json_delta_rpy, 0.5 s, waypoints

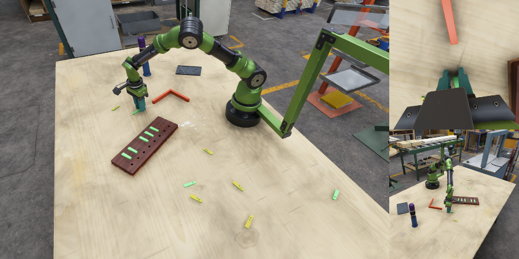R 430 -233 774, 0 0 -100, -43 91 0, 21. Camera 520 583 1430, -29 -63 -72, -91 41 1

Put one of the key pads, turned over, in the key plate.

{"arm": {"position": {"x": 7.8, "y": 3.3, "z": -1.0}, "rotation": {"roll": -0.4, "pitch": -0.2, "yaw": -1.1}, "grip": 0.10}}
